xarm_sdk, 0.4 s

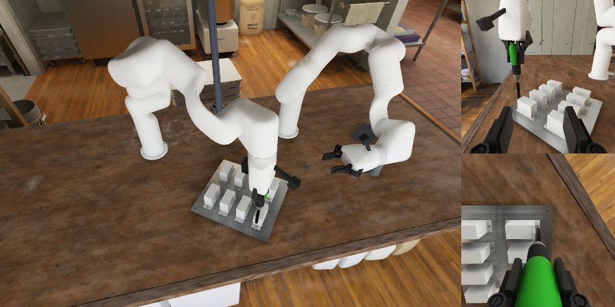R 553 23 983, 6 6 -100, 79 -61 1, 34. L 480 306 969, 0 -100 0, -100 0 0, 55. Camera 989 -172 1624, -68 16 -71, 22 98 0
right.set_servo_cartesian([553.5, 23.4, 982.7, 179.6, -4.7, 52.2])
right.set_gripper_position(323)
left.set_servo_cartesian([479.8, 305.9, 968.7, -105.4, -89.9, -164.6])
left.set_gripper_position(525)

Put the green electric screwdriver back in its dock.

right.set_servo_cartesian([553.1, 23.2, 985.0, 179.6, -4.6, 52.2])
right.set_gripper_position(0)
left.set_servo_cartesian([479.9, 305.9, 968.8, -108.9, -89.9, -161.0])
